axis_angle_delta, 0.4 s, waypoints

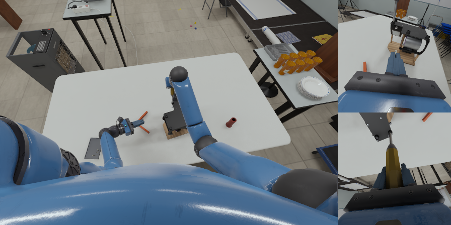R 603 30 340, 46 12 -88, -26 97 0, 36. L 434 213 158, 55 -79 -28, -82 -57 -1, 2. Base. Camera 91 6 977, 46 4 -89, 9 -100 0

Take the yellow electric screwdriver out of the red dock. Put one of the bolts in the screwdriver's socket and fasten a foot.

right position: 0.0 0.0 -0.5; rotation: -0.57 0.78 -0.24 0.7; gripper: 2.7
left position: 0.1 0.0 -0.1; rotation: -0.08 0.99 0.06 0.6; gripper: 0.0
base: 0.0 0.0 0.0
